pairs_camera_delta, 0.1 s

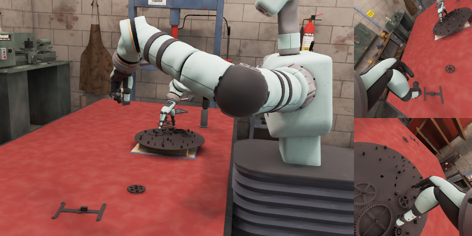R -46 37 1558, -3 97 25, -62 18 -76, 61, tips 13 -11 103, 13 89 104, 5 37 63. L -144 -33 874, -5 97 24, 57 23 -79, 7, tips 14 -25 90, 15 -53 91, 5 -37 62. Base. Camera 501, 5 -97 -25

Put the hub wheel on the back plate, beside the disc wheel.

R: position x=+0 y=+0 z=+0 thumb thumb_x=+0 thumb_y=+0 thumb_z=+1 index index_x=+0 index_y=+0 index_z=+0 middle middle_x=+0 middle_y=+0 middle_z=+0 | L: position x=-5 y=+19 z=-23 rotation rx=+0.1 ry=+0.0 rz=+0.0 grip=-1 thumb thumb_x=+0 thumb_y=+0 thumb_z=+0 index index_x=+0 index_y=+0 index_z=+0 middle middle_x=+0 middle_y=+0 middle_z=+0 | base forward=+0 left=+0 turn_left=+0.0
